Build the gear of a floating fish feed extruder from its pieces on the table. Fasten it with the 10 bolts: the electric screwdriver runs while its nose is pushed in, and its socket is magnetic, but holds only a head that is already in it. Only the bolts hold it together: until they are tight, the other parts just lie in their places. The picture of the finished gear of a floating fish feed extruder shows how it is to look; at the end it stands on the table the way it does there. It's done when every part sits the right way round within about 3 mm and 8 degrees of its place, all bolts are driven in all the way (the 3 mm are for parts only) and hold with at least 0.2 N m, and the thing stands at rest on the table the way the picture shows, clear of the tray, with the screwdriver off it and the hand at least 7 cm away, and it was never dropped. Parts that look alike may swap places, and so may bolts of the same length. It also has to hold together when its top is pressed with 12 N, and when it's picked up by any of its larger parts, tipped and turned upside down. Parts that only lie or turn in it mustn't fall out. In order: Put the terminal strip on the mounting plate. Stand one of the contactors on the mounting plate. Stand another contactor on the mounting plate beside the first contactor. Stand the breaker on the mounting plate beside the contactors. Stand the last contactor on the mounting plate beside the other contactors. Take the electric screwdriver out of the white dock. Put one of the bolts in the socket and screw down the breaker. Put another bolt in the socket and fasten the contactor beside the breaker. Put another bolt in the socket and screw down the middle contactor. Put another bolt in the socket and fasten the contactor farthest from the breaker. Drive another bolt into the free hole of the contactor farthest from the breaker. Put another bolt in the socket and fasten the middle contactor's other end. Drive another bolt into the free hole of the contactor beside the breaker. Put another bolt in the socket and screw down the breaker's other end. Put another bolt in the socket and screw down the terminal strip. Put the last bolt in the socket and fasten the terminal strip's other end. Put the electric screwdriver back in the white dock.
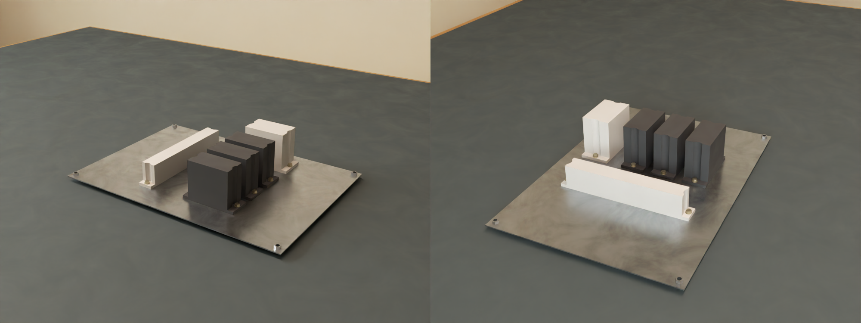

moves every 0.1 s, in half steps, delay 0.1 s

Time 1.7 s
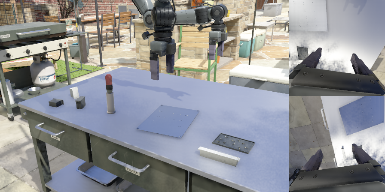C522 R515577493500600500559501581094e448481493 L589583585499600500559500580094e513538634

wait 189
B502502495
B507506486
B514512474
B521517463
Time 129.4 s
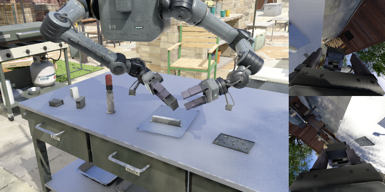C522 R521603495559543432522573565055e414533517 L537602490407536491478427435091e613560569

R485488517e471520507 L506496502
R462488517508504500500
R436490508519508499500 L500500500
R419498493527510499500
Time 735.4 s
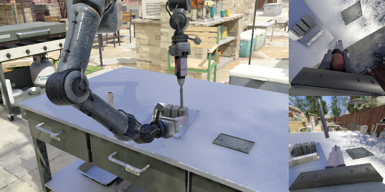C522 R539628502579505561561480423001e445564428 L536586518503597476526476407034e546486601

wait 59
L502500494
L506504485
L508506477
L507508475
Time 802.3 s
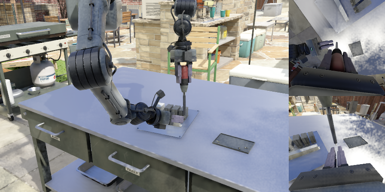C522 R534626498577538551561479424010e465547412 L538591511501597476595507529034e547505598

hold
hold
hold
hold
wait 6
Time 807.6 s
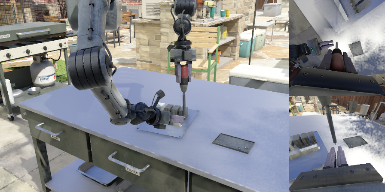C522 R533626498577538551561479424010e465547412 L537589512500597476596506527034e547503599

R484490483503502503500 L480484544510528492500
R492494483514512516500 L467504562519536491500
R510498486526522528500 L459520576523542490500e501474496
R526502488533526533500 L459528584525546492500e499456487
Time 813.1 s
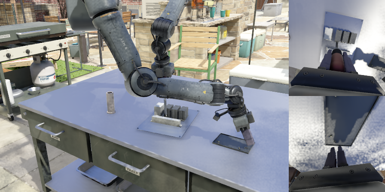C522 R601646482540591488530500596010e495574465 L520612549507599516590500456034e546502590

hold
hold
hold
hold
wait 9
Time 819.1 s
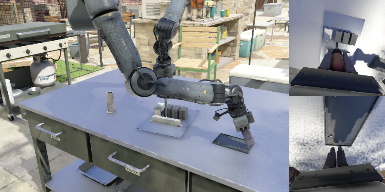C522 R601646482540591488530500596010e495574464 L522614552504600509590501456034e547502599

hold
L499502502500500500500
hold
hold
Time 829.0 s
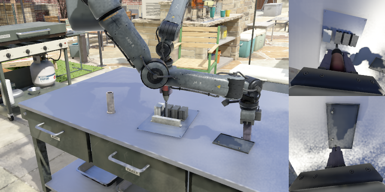C522 R597642483505600498541500591001e507570477 L523617553503600507590501456034e548504601

R498500501500496500500
R486494505503478495500
R476488506507458489500
R469490506506446485500
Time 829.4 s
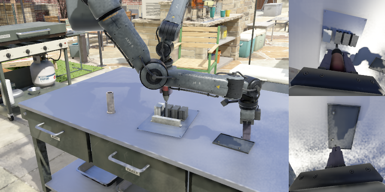C522 R595641483509600500530497595001e502573476 L523617553502600507590501457034e548504601

R469494508505442483500
R469498508503444480500e454518479
R471500507501444480500
R472498505499442479500
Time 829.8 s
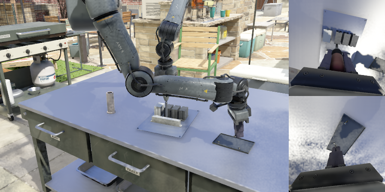C522 R589639485521597509486494599001e491577472 L523617553503600507590501456034e548504601

R471496507499444479500
R471496507498446477500
R472496505495446474500
R472496505493446473500
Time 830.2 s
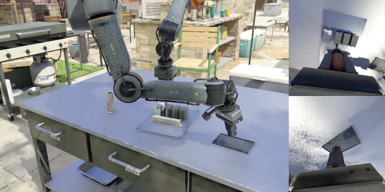C522 R582638486532593518445502584001e480579463 L523617553503600507590501456034e548504601

R473498507493446473500
R475496510491448471500
R475494510490450468500
R471496507488450468500e450488456
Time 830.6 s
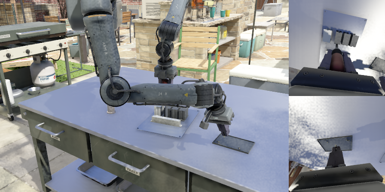C522 R576637488542586527419523554001e470577451 L523617553503600507590501456034e548504601

R469494506486450467500
R469492508484452465500
R469494508484454465500
R471494507483456462500
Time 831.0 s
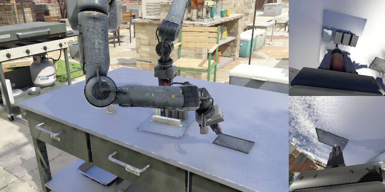C522 R570636490551578536414549517001e460573441 L523617553503600507590501456034e547504601

R473494507481458462500
R469496506479458461500
R470494504478460459500
R470494504476462458500
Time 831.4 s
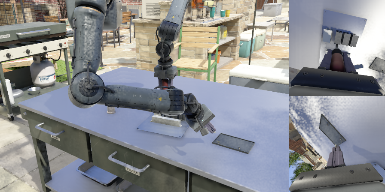C522 R563635491560567543433572482001e452568434 L523617553503600507590501456034e548504601

R471494507476462458500
R471494507476464457500
R472492505474468456500
R469492506472470455500e474486489
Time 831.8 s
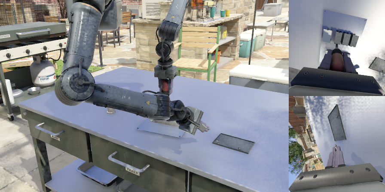C522 R556633492567555550468582452001e447563429 L523617553503600507590501456034e547504601

R467492506472470455500
R467494506471472455500
R467494506469474453500
R471492509471476453500
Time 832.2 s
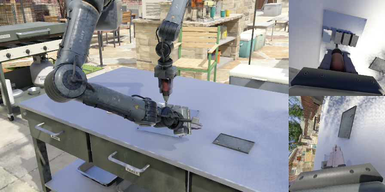C522 R549631493572543554508573432001e442560426 L523617553503600507590501456034e548504601

R471494509471478453500
R470492504470480451500
R466492503468482450500
R465492505468486450500
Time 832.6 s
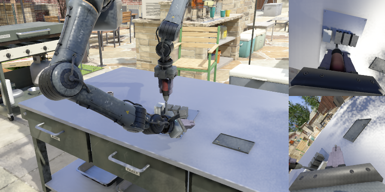C522 R543630495576528558543545422001e440558425 L523617553503600507590501456034e548504601

R467492506468488450500
R469492506468488450500
R474494505467490452500
R492496516472494457500
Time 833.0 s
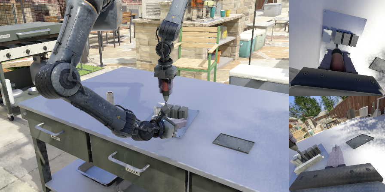C522 R535628496578513561561504421001e439559426 L523617553503600507590501456034e548504601

R509498527478496465500
R521500528487498480500
R523500521
R515500512
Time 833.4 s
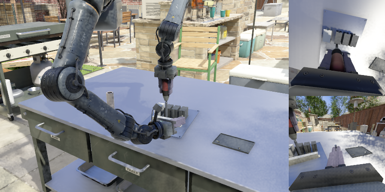C522 R538628501579505561561480423001e442563430 L523617553503600507590501456034e548504601

hold
hold
hold
hold
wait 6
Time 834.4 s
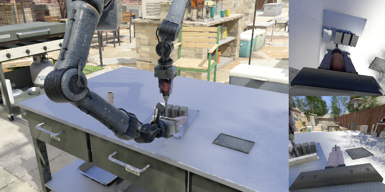C522 R539628502579505561561480423001e443563430 L523617553503600507590501456034e548504601

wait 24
L500494500
L498482499
L499474498
L499466496
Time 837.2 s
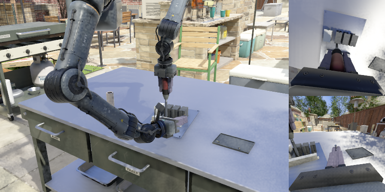C522 R539628502579505561561480423001e443564430 L522614553503600508590501456034e548502601

L501454496
L501442496
L506434485498508501500
L512430470494520500500e496446507
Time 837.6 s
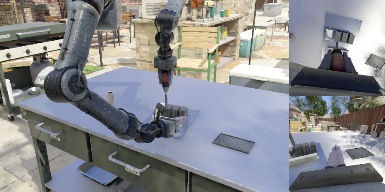C522 R539628502579505561561480423001e443563430 L523602551503600507589501454034e548493603

Re495502505 L521440454487534501500
L524454440483546502500
L526462432482552499500
L527464430480552497500
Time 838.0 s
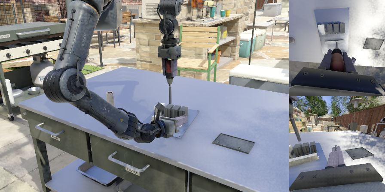C522 R539628502579505561561480423001e442564431 L528591539502600495569494428034e547485604

L529462431481552493500e496476499
L531460432482552491500
L528472435484546492500
L524488442485536494500
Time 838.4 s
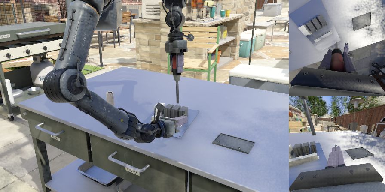C522 R539628502579505561561480423001e442564431 L534583524503598480536480409034e546481602

L515506458491522496500e500506485
L506518479497508497500
L500514494
L500504500500500500500
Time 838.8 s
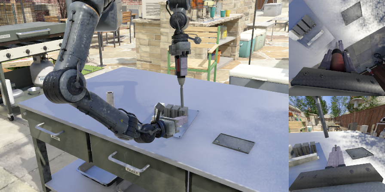C522 R539628502579505561561480423001e442564430 L536586518503597476527476407034e546483599

hold
hold
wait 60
L501498496
L504502486
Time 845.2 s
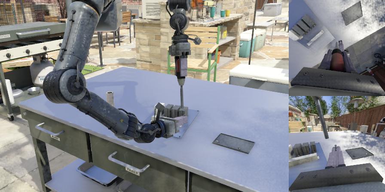C522 R539628502579505561561480423001e442564430 L536586518503597476527476407034e546483599

L506504477498500501500
L509506473
L508508477
L504510485
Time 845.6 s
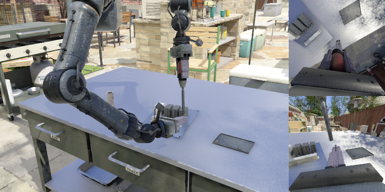C522 R539628502579505561561480423001e442564430 L537588513502597475527475407034e546486595

L502510492
R500500500 L499508498
L499504498
L497502497
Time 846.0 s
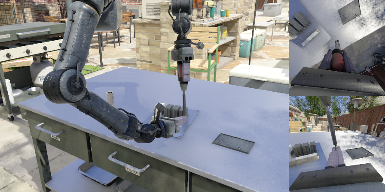C522 R539628502579505561561480423001e442564430 L537590512502597475527475407034e546487594

R500500500498500501500 L497502497500502500500
R498500499494502509500 L499500498
R498498499488504515500 L500498500
R497498497482506522500
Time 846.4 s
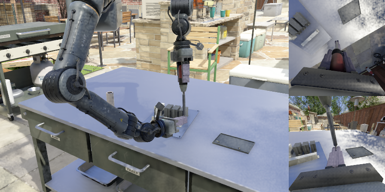C522 R538628502579511560561480423001e441562428 L537590511502597475526476407034e546487593

R495500497481508526500
R495500497481508524500
R497498497482506520500 L500498500499486504500
R499500498491502512500 L500498500498446514500e502516507
